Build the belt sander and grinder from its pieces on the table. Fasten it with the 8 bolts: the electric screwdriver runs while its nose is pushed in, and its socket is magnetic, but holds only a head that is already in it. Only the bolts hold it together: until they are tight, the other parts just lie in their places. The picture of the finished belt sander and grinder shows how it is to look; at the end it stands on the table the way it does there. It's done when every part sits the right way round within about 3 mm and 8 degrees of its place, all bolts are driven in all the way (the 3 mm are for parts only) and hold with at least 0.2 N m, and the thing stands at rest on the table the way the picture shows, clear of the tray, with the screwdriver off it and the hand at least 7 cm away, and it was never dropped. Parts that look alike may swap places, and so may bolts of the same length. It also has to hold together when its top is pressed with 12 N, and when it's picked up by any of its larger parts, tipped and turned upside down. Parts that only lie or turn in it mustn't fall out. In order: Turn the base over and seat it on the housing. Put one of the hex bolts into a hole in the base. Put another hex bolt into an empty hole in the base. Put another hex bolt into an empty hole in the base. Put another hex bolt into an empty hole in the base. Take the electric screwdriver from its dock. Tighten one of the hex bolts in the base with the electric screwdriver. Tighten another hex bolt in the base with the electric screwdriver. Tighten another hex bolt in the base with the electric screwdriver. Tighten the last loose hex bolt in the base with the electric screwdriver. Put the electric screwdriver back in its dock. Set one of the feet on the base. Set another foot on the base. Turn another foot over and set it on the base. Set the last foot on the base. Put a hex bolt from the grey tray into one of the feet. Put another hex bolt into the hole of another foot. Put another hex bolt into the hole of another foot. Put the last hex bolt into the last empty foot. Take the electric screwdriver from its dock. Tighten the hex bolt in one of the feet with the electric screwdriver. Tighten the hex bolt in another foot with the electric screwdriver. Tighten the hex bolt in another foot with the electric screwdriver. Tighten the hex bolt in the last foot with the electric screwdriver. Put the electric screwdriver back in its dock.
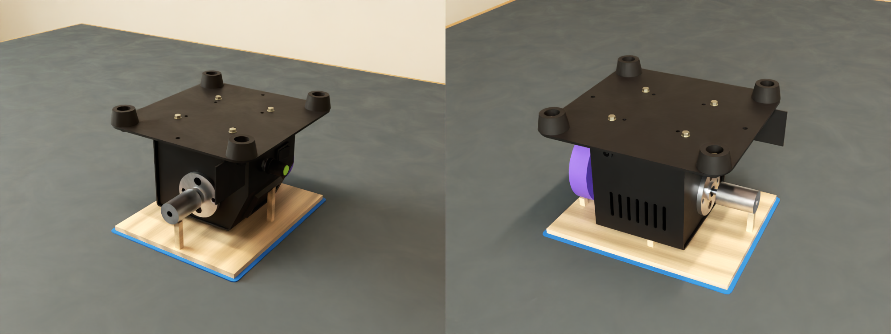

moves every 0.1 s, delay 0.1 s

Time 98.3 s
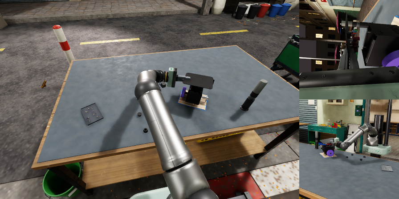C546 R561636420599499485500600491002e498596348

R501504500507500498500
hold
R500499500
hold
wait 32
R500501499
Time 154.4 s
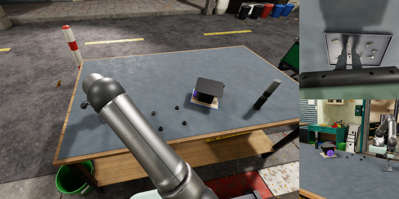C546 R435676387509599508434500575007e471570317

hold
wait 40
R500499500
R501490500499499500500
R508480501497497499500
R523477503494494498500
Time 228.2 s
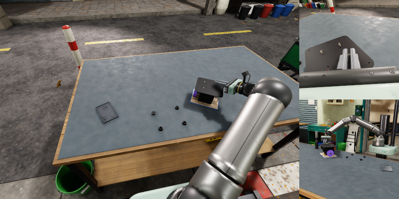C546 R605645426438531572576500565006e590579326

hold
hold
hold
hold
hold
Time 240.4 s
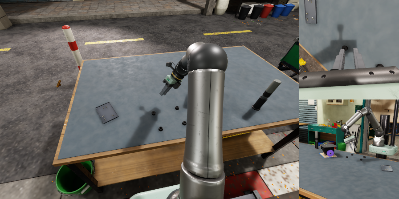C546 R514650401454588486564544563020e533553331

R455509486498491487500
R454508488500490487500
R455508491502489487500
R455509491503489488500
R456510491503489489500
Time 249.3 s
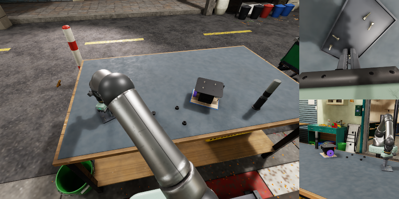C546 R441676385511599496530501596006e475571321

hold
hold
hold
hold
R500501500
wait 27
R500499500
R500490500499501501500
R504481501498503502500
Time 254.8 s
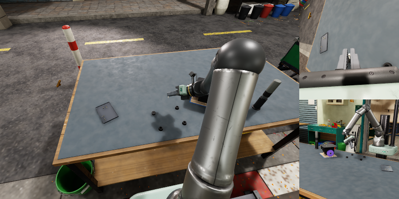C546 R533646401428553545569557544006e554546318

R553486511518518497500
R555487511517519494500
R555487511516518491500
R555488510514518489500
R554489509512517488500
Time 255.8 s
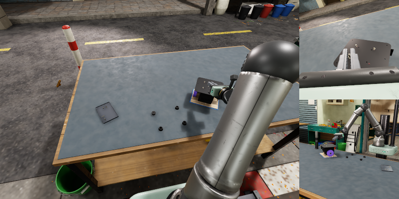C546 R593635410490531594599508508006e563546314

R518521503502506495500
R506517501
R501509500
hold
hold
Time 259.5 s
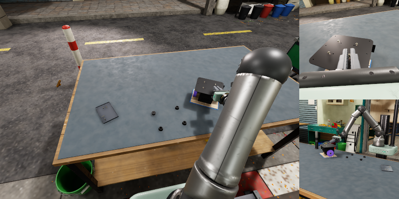C546 R600643411499529596600499502006e566551319

R500502501501500499500
hold
hold
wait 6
R500500500499500499500
R500500500498500497500
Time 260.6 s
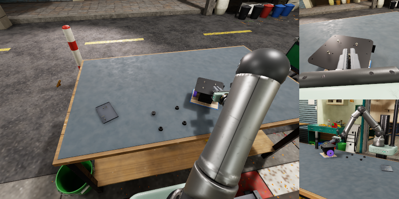C546 R600644412499528596600498502006e565552320

R500501500499500497500
hold
R501502500
R500502500
R500502500
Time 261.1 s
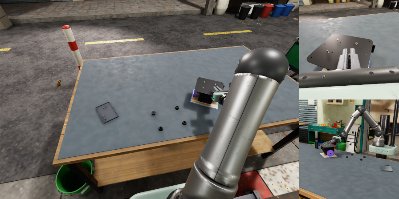C546 R600645412500529596600495502006e565552320

hold
R500501500
R500502500
R500502500
R500501500
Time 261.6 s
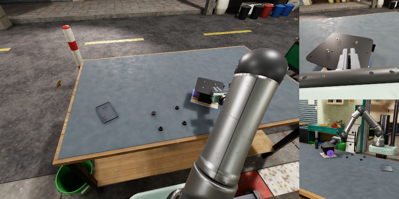C546 R600646412500529596600495502006e565552321

R500501500
R500502500
R500502500
hold
hold
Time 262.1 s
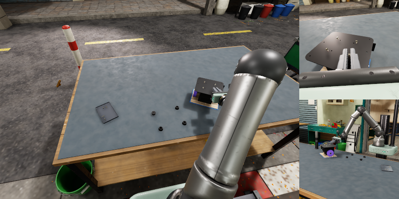C546 R600646412500529596600495502006e566553321

hold
hold
hold
R500500500500500500514
R500500500500500500510
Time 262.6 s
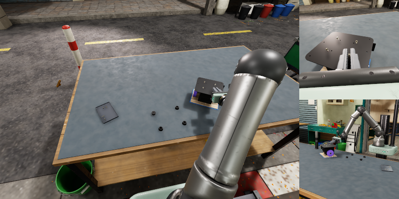C546 R600646412500529596600495502011e566553321

hold
hold
hold
hold
hold
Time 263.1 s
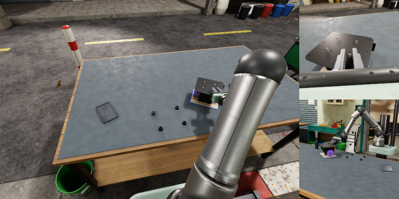C546 R600646412500529596600495502016e566553321

hold
hold
hold
hold
hold
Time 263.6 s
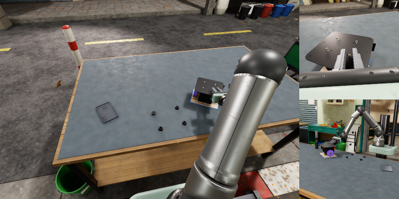C546 R600646412500529596600495502016e566553321

hold
hold
hold
hold
hold
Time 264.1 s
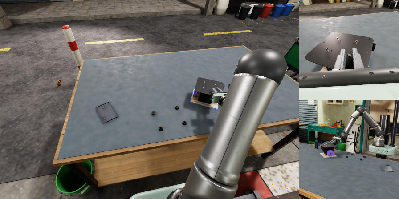C546 R600646412500529596600495502016e566553321

hold
hold
hold
hold
hold
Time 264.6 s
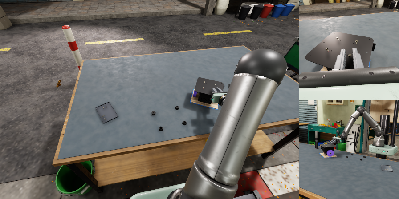C546 R600646412500529596600495502016e566553321

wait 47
R500496500
R500488500
R500483500
R500484500
R500489500
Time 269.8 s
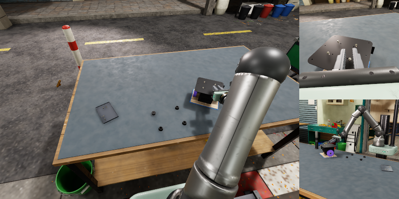C546 R600641412500529596600495502016e564549318

R500495500
hold
R500500500
hold
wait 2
B500496500
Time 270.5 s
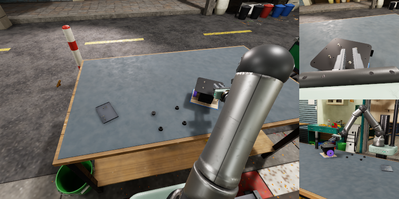C546 R600639412500529596600495502016e563548317

B500486500
B500471500
B500457500
B500448500
B500444500
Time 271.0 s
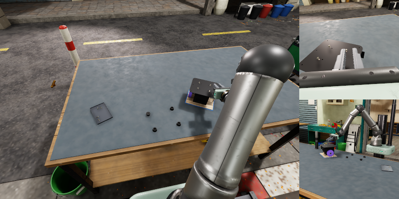C546 R600639412500529596600495501016e566548318

B500445500
B500450500
B500459500
B500472500
B500487500
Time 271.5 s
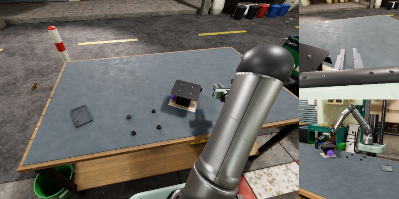C546 R600639412500529596600495502016e564548317

hold
hold
hold
hold
hold
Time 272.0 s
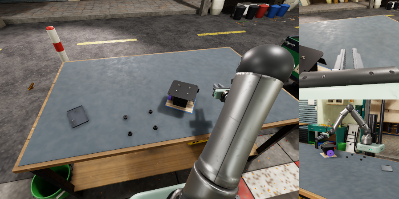C546 R600639412500529596600495502016e563548317

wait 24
R500499500
R500492500
R500482499499499500500
R501476497493495497500
R503474495486491493540
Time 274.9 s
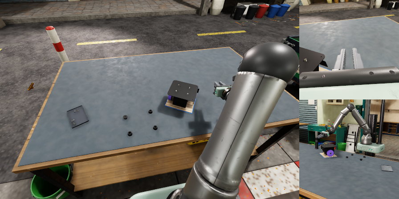C546 R600632411497534594600494505016e561544312

R506477495483488491540
R509483495481487491540
R512487493480487490519
R513490491480487490500
R514492490480487490500
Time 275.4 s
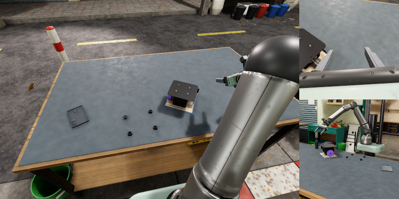C546 R605622408486565574593483533075e558540307

R515494490480487490500
R516495489480487491500
R517495488480487491500
R518494488480488490500
R520494488480488490500
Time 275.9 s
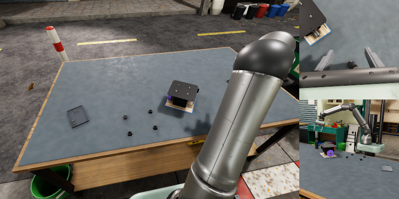C546 R615618402486590540578485561075e559546316

R521494487481487490500
R523494487481487491500
R524493487482488491500
R526495487483489492500
R519498489489493495500
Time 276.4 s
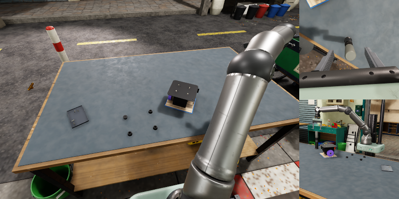C546 R628615394498600504559498581075e565558327

R513504493495497498500
R506503496
hold
hold
hold
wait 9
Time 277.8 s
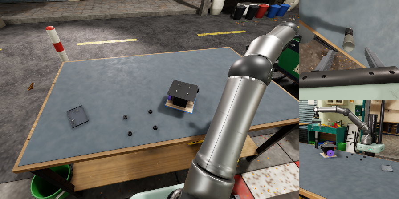C546 R631616392499600499557501582075e567560328

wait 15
R500501500
R499509500
R498518500
R498525501
R498530501
R499532501
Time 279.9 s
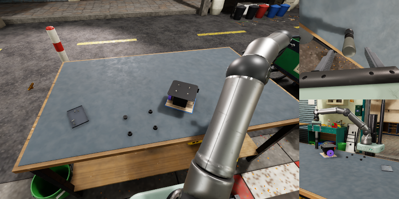C546 R630627393499600499557501582075e566561329

R500530500
R501525500
R500519500
R500511500
R500503500
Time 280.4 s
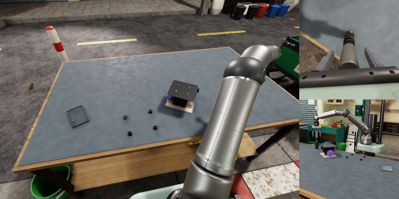C546 R630639393499600499557501582075e566563331

hold
R500499500500500500460
R500500500500500500460
R500500500500500500460
R500500500500500500461
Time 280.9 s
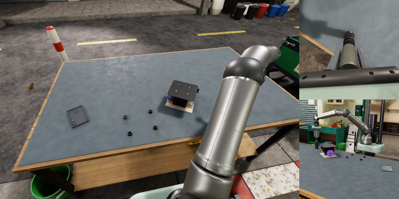C546 R630639393499600499557501582036e566563331

hold
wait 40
R500495500
R500487500
R500474500
R500462501
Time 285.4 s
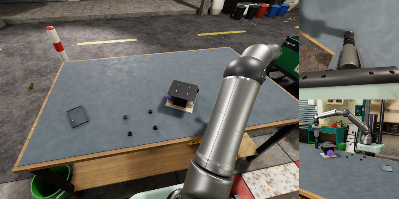C546 R630633393499600499557501582036e566562330

R500455501
R500452500500499499500
R494453502500498499500
R482457507500497500500
R470469512500496500500
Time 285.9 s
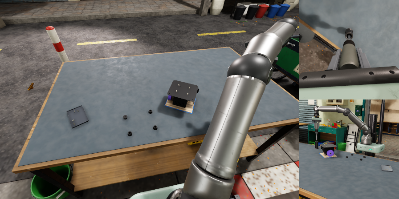C546 R627608394500600499555500584036e565559328

R460482516500496500500
R456491517500495500500
R455495516500495500500
R455496515500495501500
R455497516500494501500
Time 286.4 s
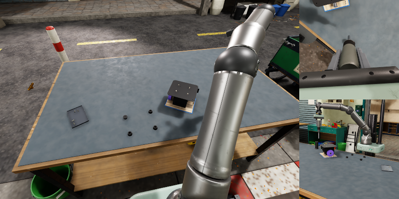C546 R603603403500600499547501588036e553554328

R455497517500494500500
R455496516500494500500
R456496515500495500500
R456496515500495500500
R457495515500496500500
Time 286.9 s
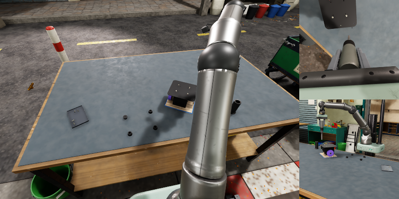C546 R578602412500600499537501593036e542553329

R460495515501497500500
R468496512501498500500
R478498508
R488499505500499501500
hold
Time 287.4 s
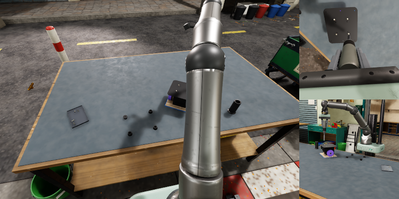C546 R562600418500600500533500594036e536554332

R500499500500500500500
hold
hold
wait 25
R500502499
R500508499
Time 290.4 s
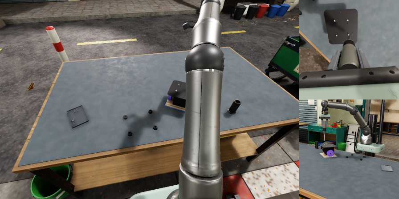C546 R562601418500600500533500594036e536554331

R501513498
R501515498
R501514498
R501511499
R500506500
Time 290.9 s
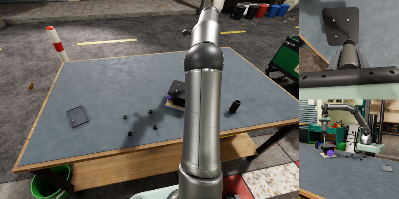C546 R563609417500600500533500594036e535553330

R500502500
hold
hold
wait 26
R499500499
R499501498
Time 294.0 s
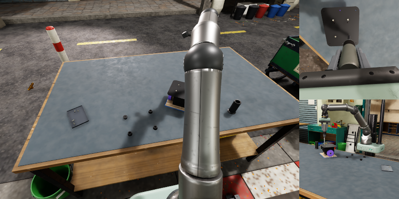C546 R563610417500600500533500594036e535553330

R499501499
hold
R500500500
R500500500
R500501500
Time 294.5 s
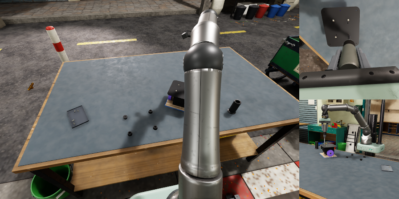C546 R563611417500600500533500594036e534553330

hold
hold
hold
hold
hold
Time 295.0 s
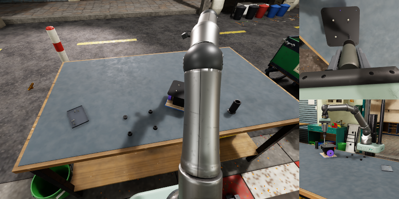C546 R563611417500600500533500594036e534553330

hold
hold
R500502500
R500503500
R500504500
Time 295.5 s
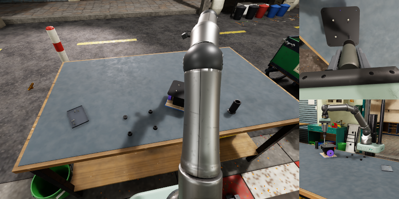C546 R563611417500600500533500594036e534553330

hold
R499503500
R500504500
R500503500
R500503500
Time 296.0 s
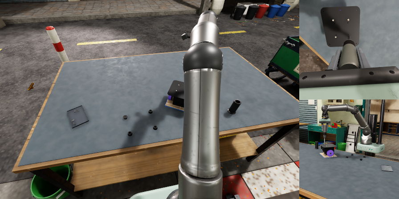C546 R563612417500600500533500594036e534553330

R500504500
hold
hold
R500504500
hold
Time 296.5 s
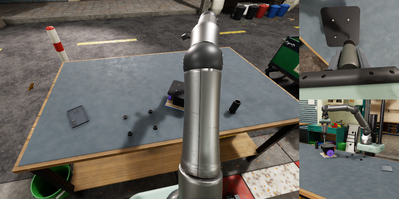C546 R563612417500600500533500594036e534553330

hold
R499504501
hold
R500505500
hold
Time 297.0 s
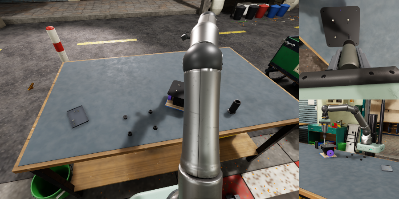C546 R563613417500600500533500594036e534553330

hold
hold
hold
R500505501
hold
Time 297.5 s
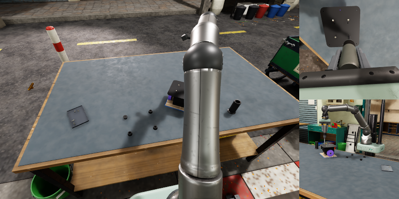C546 R563613417500600500533500594036e534553330

hold
R500505500
hold
hold
hold
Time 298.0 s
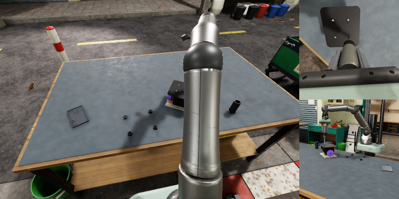C546 R563613417500600500533500594036e534553330

R500506501
hold
R500505500
hold
hold
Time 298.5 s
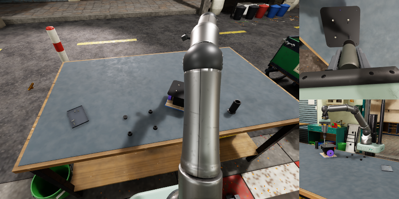C546 R563613417500600500533500594036e534553330

hold
R500505501
hold
hold
R500505500
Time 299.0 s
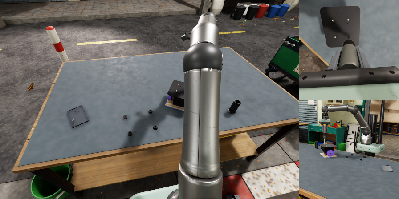C546 R563613417500600500533500594036e534553331

hold
hold
hold
R499506501
hold
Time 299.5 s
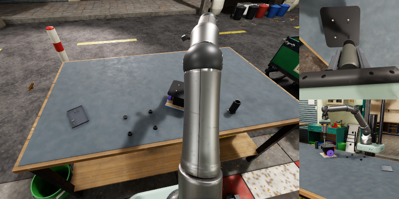C546 R563614417500600500533500594036e534553331

R500505500
R500505500
hold
hold
hold
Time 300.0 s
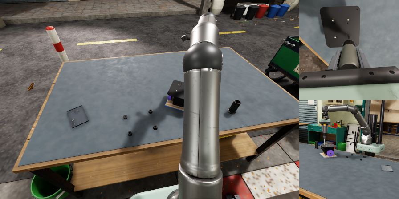C546 R563614417500600500533500594036e534553330

R500505500
hold
hold
hold
R500506501
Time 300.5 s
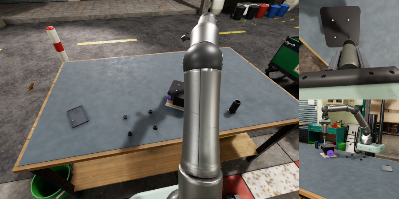C546 R563614417500600500533500594036e534553330

hold
R500505500
hold
hold
hold
